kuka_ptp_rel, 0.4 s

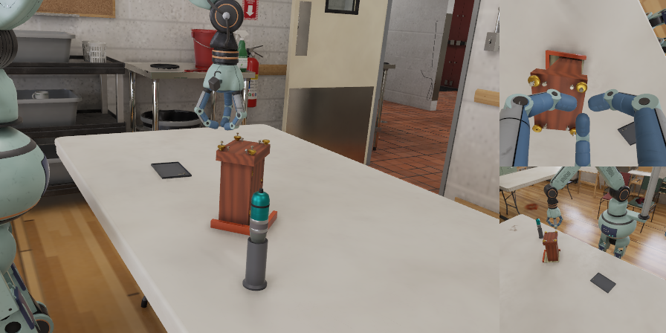R joints 28 31 96 3 49 -139, 463 -245 245, 0 1 -100, -32 95 1, 18, tips 0 -17 132, 14 8 132, -15 9 133. Torso joints 321. Base. Camera -50 -1214 494, 50 81 -29, 86 -51 6

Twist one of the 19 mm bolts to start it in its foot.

PTP_REL {A1 -0.30, A2 0.19, A3 0.22, A4 -0.80, A5 -0.58, A6 -11.44}
GRIP(18.0)
